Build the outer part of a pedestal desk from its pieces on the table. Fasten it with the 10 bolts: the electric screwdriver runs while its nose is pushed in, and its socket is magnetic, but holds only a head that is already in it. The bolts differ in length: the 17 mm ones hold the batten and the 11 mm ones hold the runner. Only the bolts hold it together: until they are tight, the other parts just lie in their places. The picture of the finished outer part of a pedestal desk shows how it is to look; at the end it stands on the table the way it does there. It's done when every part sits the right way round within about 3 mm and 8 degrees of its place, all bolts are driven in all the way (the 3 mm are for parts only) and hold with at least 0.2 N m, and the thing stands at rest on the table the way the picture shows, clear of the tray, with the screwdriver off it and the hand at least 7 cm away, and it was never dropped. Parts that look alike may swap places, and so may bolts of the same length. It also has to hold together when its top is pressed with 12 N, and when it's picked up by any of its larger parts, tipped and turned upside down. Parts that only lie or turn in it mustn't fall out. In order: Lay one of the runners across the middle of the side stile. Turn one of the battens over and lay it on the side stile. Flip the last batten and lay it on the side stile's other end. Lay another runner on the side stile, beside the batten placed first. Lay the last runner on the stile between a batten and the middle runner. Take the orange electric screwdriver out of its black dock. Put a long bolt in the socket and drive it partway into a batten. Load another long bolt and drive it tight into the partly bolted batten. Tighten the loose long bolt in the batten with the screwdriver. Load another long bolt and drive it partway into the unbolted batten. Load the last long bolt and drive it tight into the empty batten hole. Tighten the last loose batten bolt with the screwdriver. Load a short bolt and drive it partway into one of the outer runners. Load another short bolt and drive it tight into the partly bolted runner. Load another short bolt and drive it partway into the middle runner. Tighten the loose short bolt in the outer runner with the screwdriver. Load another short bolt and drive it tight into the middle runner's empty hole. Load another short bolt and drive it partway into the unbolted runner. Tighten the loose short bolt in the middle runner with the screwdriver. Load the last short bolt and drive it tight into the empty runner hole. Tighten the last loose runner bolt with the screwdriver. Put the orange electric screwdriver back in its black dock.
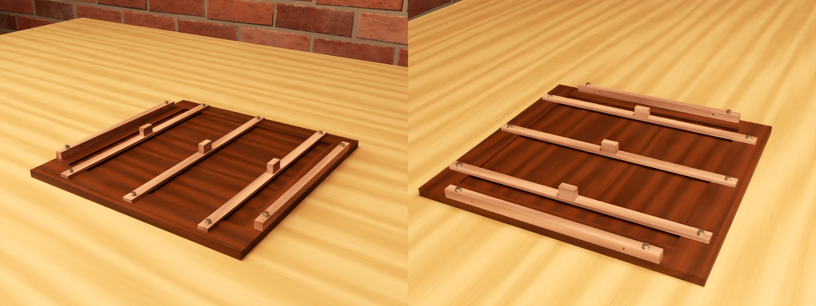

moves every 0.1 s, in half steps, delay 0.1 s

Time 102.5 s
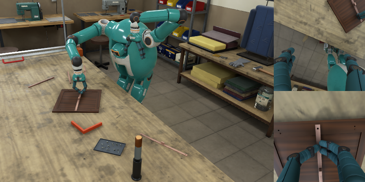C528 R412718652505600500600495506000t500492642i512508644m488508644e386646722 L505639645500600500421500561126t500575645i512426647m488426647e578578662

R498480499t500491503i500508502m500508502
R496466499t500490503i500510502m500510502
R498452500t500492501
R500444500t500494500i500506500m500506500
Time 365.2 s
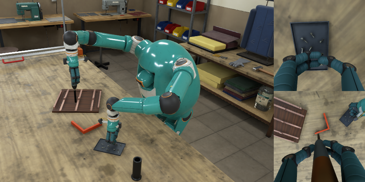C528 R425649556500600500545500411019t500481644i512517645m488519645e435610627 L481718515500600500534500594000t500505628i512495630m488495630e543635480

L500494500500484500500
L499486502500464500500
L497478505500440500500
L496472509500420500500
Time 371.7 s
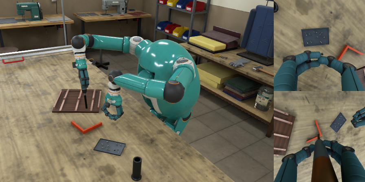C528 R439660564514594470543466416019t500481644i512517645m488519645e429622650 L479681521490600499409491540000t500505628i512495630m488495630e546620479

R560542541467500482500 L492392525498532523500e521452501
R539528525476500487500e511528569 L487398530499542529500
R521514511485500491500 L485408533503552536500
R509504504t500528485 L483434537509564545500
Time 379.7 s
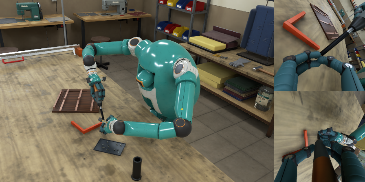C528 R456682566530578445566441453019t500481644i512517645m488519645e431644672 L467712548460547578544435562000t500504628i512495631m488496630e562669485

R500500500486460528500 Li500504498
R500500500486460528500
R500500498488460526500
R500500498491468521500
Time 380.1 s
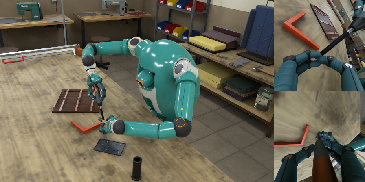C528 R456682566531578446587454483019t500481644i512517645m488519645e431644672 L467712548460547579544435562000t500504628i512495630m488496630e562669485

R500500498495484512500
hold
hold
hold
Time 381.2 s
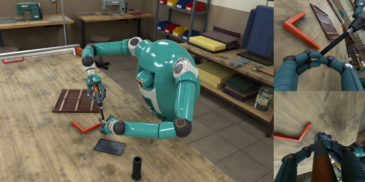C528 R456682566531579447592462498019t500481644i512517645m488519645e431645671 L467713547460547579544435562000t500504629i512495630m488496630e562669485

L504514491i500502499
L504516491t500499499
L505516488
L506512490
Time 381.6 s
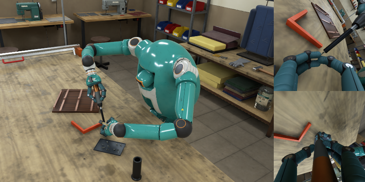C528 R456683566531579447592462498019t500481644i512517645m488519645e431645671 L468715546460547579544435562000t500505629i512496630m488496630e563670485

L503508495t500499500
hold
hold
L500500500
hold
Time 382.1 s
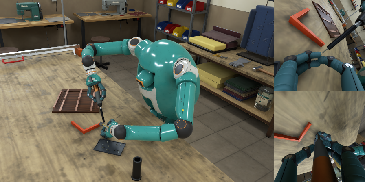C528 R456682566531579447593462498019t500481644i512517645m488519645e431644671 L468717544460547578544435562000t500505629i512496630m488496630e563671486

hold
hold
hold
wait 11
L500500498
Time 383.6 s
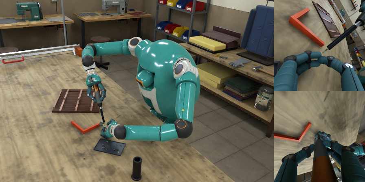C528 R456682566531579447593462498019t500481644i512517645m488519645e431644671 L468717544460547578544435562000t500505629i512496630m488496630e563671486

R493494506500502500500 L503498487492502494500
R483488513502506501500 L507494471480502486500
R461484524509518502500 L515490445459502477500t500501500i500499501m500500499
R440484533513528503500 L525488418443502469500t500502500i500498501m500498500
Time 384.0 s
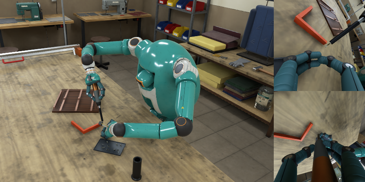C528 R451681568527581447592463491019t500481644i512517645m488519645e431642674 L470716538466563570539441571000t500505629i512496630m488496630e561661481

R423484540517536504500 L527490402432500466500t500506501i500494501m500494501
R413486540520544505500 L527498401423500466500t500503500i500496500m500497500
R409486541521546503500 L525498401422500468500t500505500i500494500m500495500
R412486543523546500500 L522496406425502471500
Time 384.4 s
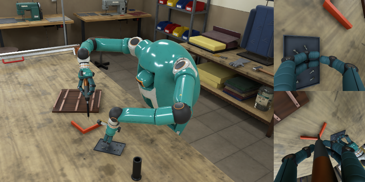C528 R433678577509588454585469458019t500481644i512517645m488519645e432634679 L477716515487596525528479594001t500509629i512492630m488492630e554642478

R412490543523546500500e499468502 L516496426441502480500t500503500
R409492539522546499500 L511498452460500487500
R408490537522546497500m500476489 L506502476478500493500
R410486537521546495500 L502500491491502496500
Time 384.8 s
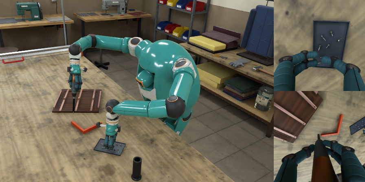C528 R415676585498594467567476430019t500481644i512517645m488519645e431630678 L480715503497600494527506596006t500512629i512489631m488489630e549638478

R412490536521546493500
R414490534519544493500 L500500502500500500500
R410490537518544491500
R406490538518544489500
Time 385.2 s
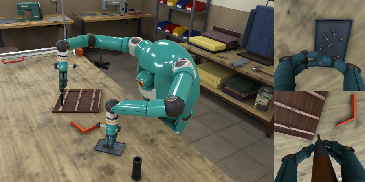C528 R395674594495598483538486409019t500481644i512517645m488519645e430627672 L480715502498600492528508596006t500512629i512489631m488489630e548638479

R419496533514538490500
R437506528513532493500
R459512518509520496500
R479510507504510499500
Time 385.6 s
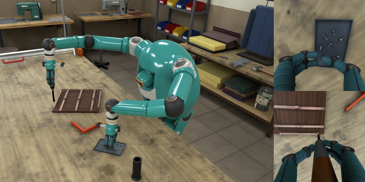C528 R379675601500600494511494401019t500481644i512516645m488519645e428626661 L480716502498600492528508596006t500512629i512489631m488489630e548638479

R493506504
hold
R500500500
hold
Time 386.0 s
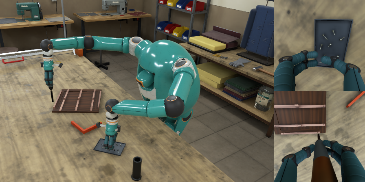C528 R377676602500600495508495400019t500481644i512517645m488519645e428627659 L480715502498600492528508596006t500512629i512489631m488489630e548638479

R500498500
hold
hold
hold
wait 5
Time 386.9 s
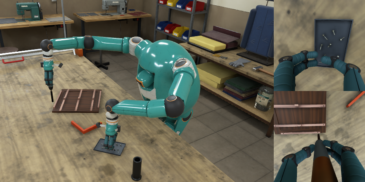C528 R377676602499600495508495400019t500481644i512517645m488519645e428627659 L480716502498600492528508596006t500512629i512489631m488489630e548638479

hold
hold
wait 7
R502500500e500492500
R507506504
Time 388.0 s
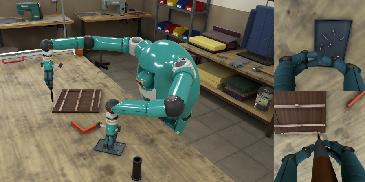C528 R377677602500600495508495400019t500481644i512517645m488519645e428627659 L480715502498600492528508596006t500512629i512489631m488489630e548638479

R510510508 L500500500
R508514506
R502508501
R500504500
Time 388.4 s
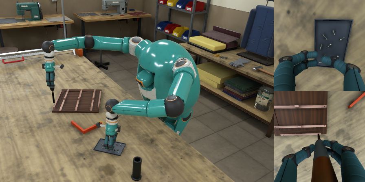C528 R379679603499600495508495400019t500481644i512517645m488519645e428627662 L480716502498600492528508596006t500512629i512489631m488489630e548638479

hold
hold
hold
hold
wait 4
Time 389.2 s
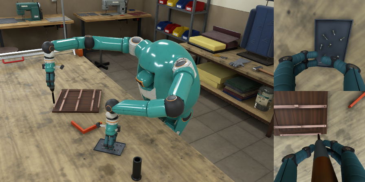C528 R379679603499600495508495400019t500481644i512517645m488519645e428628662 L480715502498600492528508596006t500512629i512489631m488489630e548638479

hold
hold
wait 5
R502500500
hold
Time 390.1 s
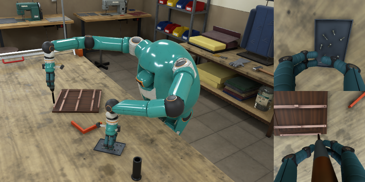C528 R379679603499600495508495400019t500481644i512517645m488519645e428628662 L480715502498600492528508596006t500512629i512489631m488489630e548638479

R500500498
R498502499
hold
R500502500
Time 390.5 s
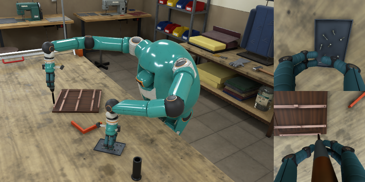C528 R379680602499600495508495400019t500481644i512517645m488519645e428628661 L480715502498600492528508596006t500512629i512489631m488489630e548638479

hold
hold
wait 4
R502500500
hold
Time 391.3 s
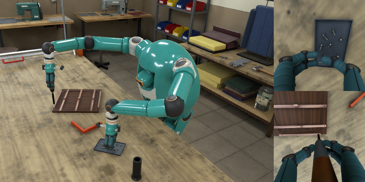C528 R379681602499600495508495400019t500481644i512517645m488519645e428628661 L480715502498600492528508596006t500512629i512489631m488489630e548638479

R502500500
R500502500
hold
R500502500
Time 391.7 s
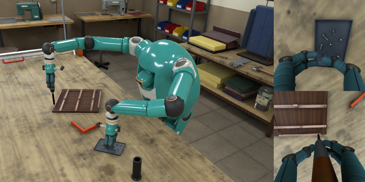C528 R379681602499600495508495400019t500481644i512517645m488519645e428628661 L480715502498600492528508596006t500512629i512489631m488489630e548638479

hold
R500500500
R500500500
R500502500
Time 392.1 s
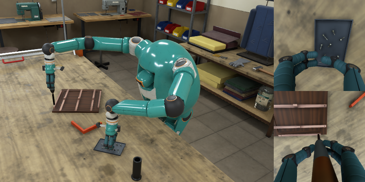C528 R379682602499600495508495400019t500481644i512517645m488519645e428629661 L480715502498600492528508596006t500512629i512489631m488489630e548638479

R500502500
hold
R502500501
R502502501
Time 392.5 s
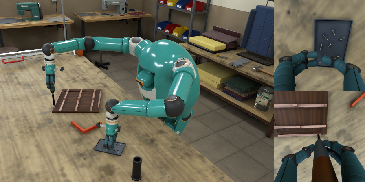C528 R379683602499600495508495400019t500481644i512517645m488519645e428629662 L480715502498600492528508596006t500512629i512489631m488489630e548638479

R500502500
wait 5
Ri500482493
hold
hold
hold
Rm500475489e503566487
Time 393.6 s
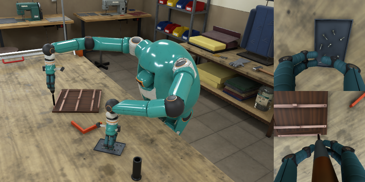C528 R379683602499600495508495400019t500482644i512517645m488519645e428629662 L480716502498600492528508596006t500512629i512489631m488489630e548638479

hold
R498502507
R496500507t500527486i500481492
R497498503
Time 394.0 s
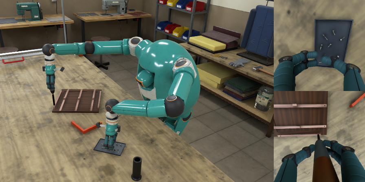C528 R379683603500600495508495400019t500482644i512517645m488519645e429638660 L480716502498600492528508596006t500512629i512489631m488489630e548638479

R499498496
R503498495
R505498497
R504498501
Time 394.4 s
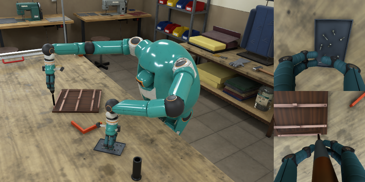C528 R379683603500600495508495400019t500482644i512517645m488519645e429637660 L480716502498600492528508596006t500512629i512489631m488489630e548638479

R501500506
R499500504
R496500501
hold
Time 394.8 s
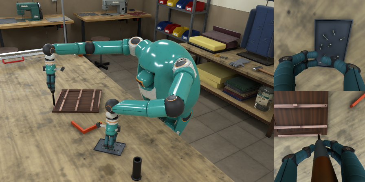C528 R379683603499600495508495400019t500482644i512517645m488519645e429638660 L480715502498600492528508596006t500512629i512489631m488489630e548638479

R500500498
hold
R502500500
hold
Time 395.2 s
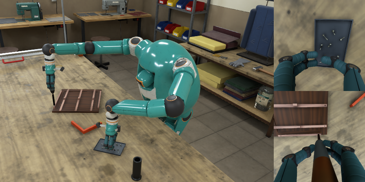C528 R379683603500600495508495400019t500482644i512517645m488519645e429637660 L480715502498600492528508596006t500512629i512489631m488489630e548638479

hold
hold
hold
Re503530487
hold
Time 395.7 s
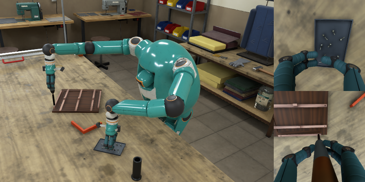C528 R379683603499600495508495400019t500482644i512517645m488519645e429638660 L480715502498600492528508596006t500512629i512489631m488489630e548638479

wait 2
R500502500
R500508500
R500514500
R500518500
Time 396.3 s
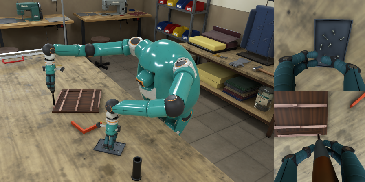C528 R379683603499600495508495400019t500482644i512517645m488519645e429642659 L480715502498600492528508596006t500512629i512489631m488489630e548638479

R500518502
R500520502
R498524500
R498526500
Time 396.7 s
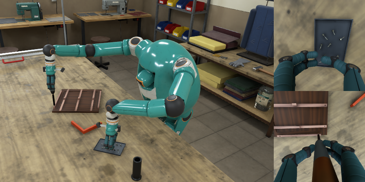C528 R379684603499600494508494401019t500482643i512517645m488519645e429642659 L480715502498600492528508596006t500512629i512489631m488489630e548638479

R499526502501500498500i500480491m500478491
R499528502
hold
R500528500t500527486
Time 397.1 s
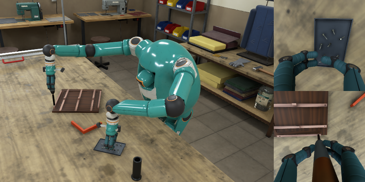C528 R379684603499600494508494401019t500482643i512516645m488519645e429642659 L480716502498600492528508596006t500512629i512489631m488489630e548638479

Ri500480492
hold
hold
hold
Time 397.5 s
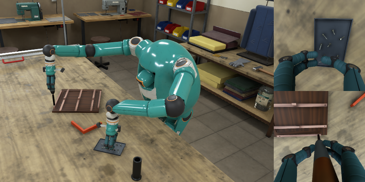C528 R379684603499600495508495400019t500482643i512516645m488519645e429642659 L480716502498600492528508596006t500512629i512489631m488489630e548638479

hold
Re505532495
hold
R500528502
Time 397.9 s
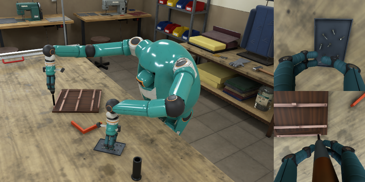C528 R379684603499600494508495401019t500482643i512516645m488519645e430644658 L480716502498600492528508596006t500512629i512489631m488489630e548638479

hold
hold
R498528500
hold
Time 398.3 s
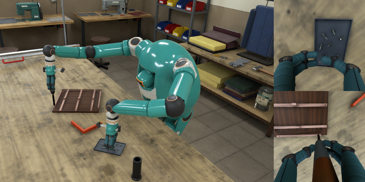C528 R379685603499600494508494401019t500482643i512516645m488519645e430645658 L480715502498600492528508596006t500512629i512489631m488489630e548638479

hold
R500528502
hold
hold
